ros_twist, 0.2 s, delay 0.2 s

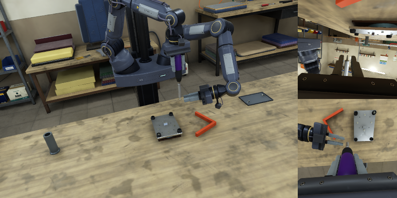R 484 60 282, 1 0 -100, 0 -100 0, 32. L 496 89 117, -34 -92 -19, 94 -34 -1, 18. Base. Camera 1398 -246 688, -85 14 -50, 23 97 -12

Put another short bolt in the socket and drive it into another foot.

right_twist: {linear: {x: -0.009, y: -0.093, z: -0.114}, angular: {x: 0.00, y: 0.00, z: 0.00}}
right_gripper: {position: 0.000}
left_twist: {linear: {x: 0.055, y: -0.162, z: -0.082}, angular: {x: 0.47, y: -0.18, z: -0.01}}
left_gripper: {position: 0.018}
cmd_vel: {linear: {x: 0.000, y: 0.000}, angular: {z: 0.00}}
